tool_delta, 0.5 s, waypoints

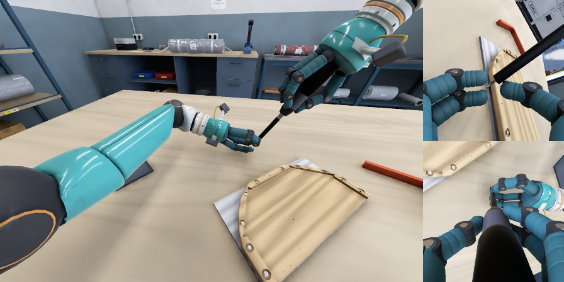R 181 114 297, -48 88 7, -88 -47 -7, 19, tips 0 -17 144, 12 19 146, -12 19 145. L 122 236 302, 93 32 -17, 13 -74 -66, 12, tips 0 15 129, 12 -14 130, -12 -13 130. Base. Head 12 36. Camera 298, 0 59 81, 100 0 0

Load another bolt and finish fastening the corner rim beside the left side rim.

R499500489500500500485t500529484i500474488m500479491 L500500500500500500503t500501500i500499500m500498500 B500500500 E500500
